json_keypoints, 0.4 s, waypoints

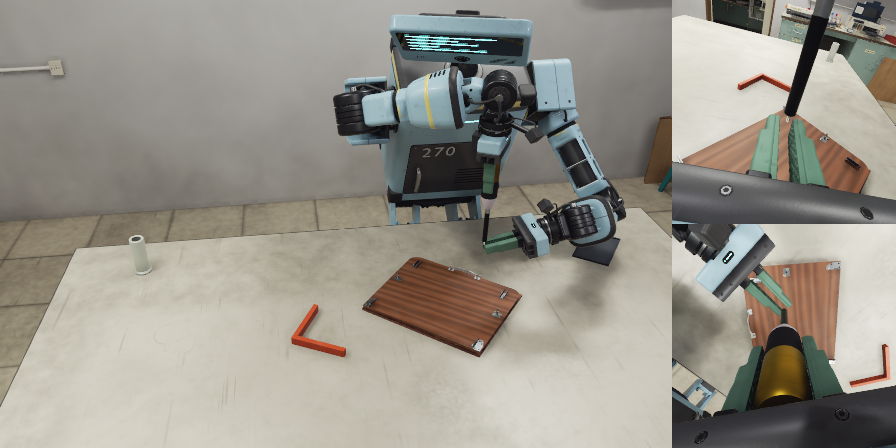R 495 -29 353, 0 1 -100, 87 -50 0, 35. L 497 -17 190, -1 -97 -23, -100 1 0, 11. Base. Camera 1671 -446 995, -85 6 -52, 8 100 -3
{"right": {"points": [494.6, -30.8, 473.2, 471.4, -15.7, 353.3, 518.7, -43.1, 353.2]}, "left": {"points": [497.3, 99.4, 217.7, 481.2, -17.3, 190.3, 511.8, -17.5, 190.3]}, "base": [0.0, 0.0, 0.000]}

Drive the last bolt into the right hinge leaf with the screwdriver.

{"right": {"points": [501.1, -32.1, 476.9, 482.2, -19.6, 356.9, 521.0, -42.0, 356.8]}, "left": {"points": [495.7, 115.0, 219.4, 480.2, -1.7, 191.4, 510.8, -1.7, 191.5]}}
